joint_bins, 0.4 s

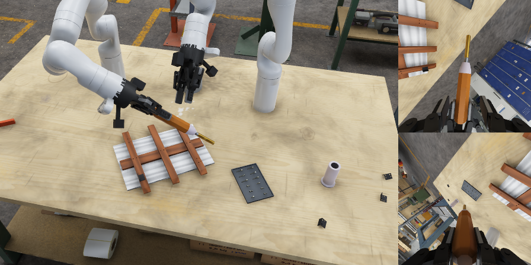R joints 23 35 16 83 -64 79 -15, 518 37 304, -15 78 -60, -53 -58 -62, 30. L joints 40 5 -19 122 68 46 123, 445 88 321, 77 -1 -64, 49 66 57, 51. Camera 1254 307 1014, -69 -15 -71, -21 98 0

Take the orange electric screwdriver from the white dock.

125 114 139 129 146 135 99 0 125 115 130 128 99 127 77 151
